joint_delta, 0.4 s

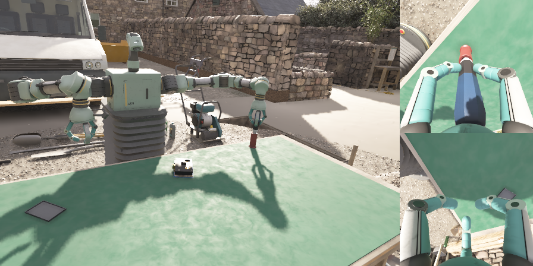R joints 98 63 -83 113 -126 127 -122, 428 -333 202, 0 0 -100, 61 -79 0, 36, tips 0 -26 133, 22 13 133, -22 13 133. L joints 126 83 -122 74 -125 114 30, 382 654 158, 1 0 -100, 21 98 0, 29, tips 0 23 145, 19 -8 144, -21 -13 145. Torso joints 280. Base. Camera 1522 -455 650, -80 49 -35, 50 86 7

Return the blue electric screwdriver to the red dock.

Rt500500500i500500500m500500500 L503502501502496503499515t500510500i510493501m491496501 B500500500
